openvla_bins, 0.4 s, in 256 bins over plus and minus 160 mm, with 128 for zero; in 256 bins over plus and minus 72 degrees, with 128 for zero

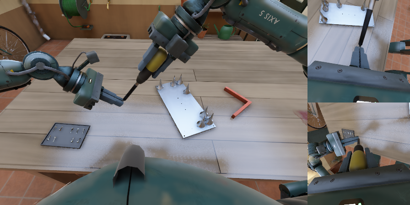R -13 -88 361, -60 59 54, 79 33 52, 35. L -113 -3 438, 70 40 59, 13 75 -65, 2. Base. Camera 474, 0 -66 -75

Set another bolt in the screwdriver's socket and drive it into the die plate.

128 128 128 128 128 128 2 133 123 124 127 128 128 0 128 128 128
